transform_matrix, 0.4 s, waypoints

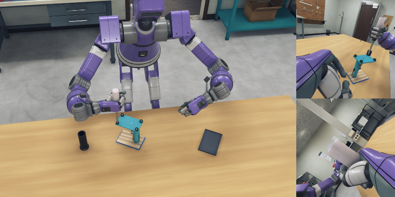R 449 -158 304, -74 67 3, 67 74 2, 0, tips 35 64 103, 20 37 69, 5 36 68, -9 33 63. L 490 119 191, -43 -59 -69, -76 65 -9, 2, tips 18 -34 106, 18 -59 108, 6 -43 74, -10 -40 66. Base. Camera 1502 -246 1362, -68 13 -72, 17 99 3
right matrix: 0.007 0.669 -0.743 0.449 -0.034 0.743 0.669 -0.158 0.999 0.021 0.028 0.304; gripper: 0.000; thumb: 0.035 0.064 0.103; index: 0.020 0.037 0.069; middle: 0.005 0.036 0.068; ring: -0.009 0.033 0.063
left matrix: -0.498 -0.755 -0.426 0.490 -0.479 0.649 -0.591 0.119 0.723 -0.091 -0.685 0.191; gripper: 0.002; thumb: 0.018 -0.034 0.106; index: 0.018 -0.059 0.108; middle: 0.006 -0.043 0.074; ring: -0.010 -0.040 0.066
base: 0.000 0.000 0.000

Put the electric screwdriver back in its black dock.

right matrix: 0.000 0.669 -0.743 0.449 -0.036 0.743 0.669 -0.158 0.999 0.027 0.025 0.327; thumb: 0.034 0.065 0.102; index: 0.022 0.046 0.057; middle: 0.006 0.045 0.057; ring: -0.010 0.042 0.055
left matrix: -0.499 -0.755 -0.425 0.490 -0.479 0.649 -0.591 0.119 0.722 -0.091 -0.685 0.192; gripper: 0.003; index: 0.018 -0.059 0.107; middle: 0.006 -0.043 0.073; ring: -0.010 -0.040 0.065
